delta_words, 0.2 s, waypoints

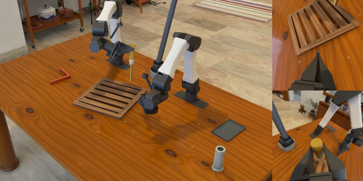R -32 771 1636, 89 37 -26, -6 -46 -88, 31. L 0 957 1409, -55 73 41, 82 35 46, 1. Camera 1026, -1 54 84, 100 2 0

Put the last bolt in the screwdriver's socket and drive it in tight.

R right 0 tipaway 0 close 10 L left 15 up 4 away 40 tipaway 1 cw 9 tipleft 4 close 1
